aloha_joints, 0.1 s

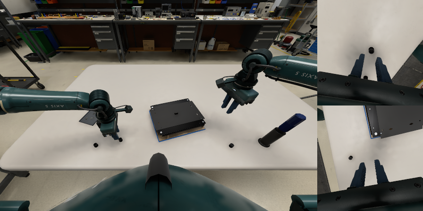R joints 101 61 -102 104 -86 86 -63, 449 -299 931, 0 0 -100, 96 28 0, 23. L joints 93 50 -113 117 -98 70 -10, 387 197 822, 0 0 -100, -98 -20 0, 29. Torso joints 356. Base. Head 0 45. Camera 111 0 1286, 71 0 -71, 0 -100 0
[1.617, 0.864, -1.975, 2.039, -1.714, 1.228, -0.180, 0.26, 1.754, 1.057, -1.780, 1.823, -1.498, 1.500, -1.097, 0.21, 0.356, 0.000, 0.000, 0.000, 0.000, 0.786]

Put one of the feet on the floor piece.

[1.576, 0.837, -1.986, 2.017, -1.753, 1.199, -0.161, 0.26, 1.754, 1.056, -1.780, 1.822, -1.499, 1.501, -1.096, 0.21, 0.356, 0.000, 0.000, 0.000, 0.002, 0.786]
